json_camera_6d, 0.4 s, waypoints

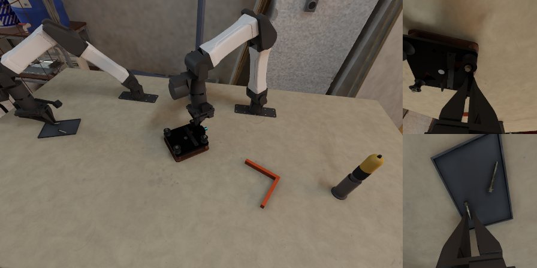R -651 -51 865, -1 69 73, 3 73 -68, 11. L -17 -46 795, 11 83 54, 88 -33 34, 8. Camera 618, 1 -69 -73
{"right": {"position": [-0.651, -0.051, 0.865], "rotation": [1.000, -0.010, 0.026, 0.025, 0.728, -0.685], "gripper": 0.011}, "left": {"position": [-0.017, -0.046, 0.795], "rotation": [-0.459, -0.441, 0.771, 0.882, -0.331, 0.336], "gripper": 0.008}}

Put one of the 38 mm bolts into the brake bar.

{"right": {"position": [-0.652, -0.051, 0.866], "rotation": [1.000, -0.009, 0.027, 0.025, 0.728, -0.686], "gripper": 0.011}, "left": {"position": [-0.024, -0.043, 0.794], "rotation": [-0.457, -0.442, 0.772, 0.883, -0.331, 0.334], "gripper": 0.000}}
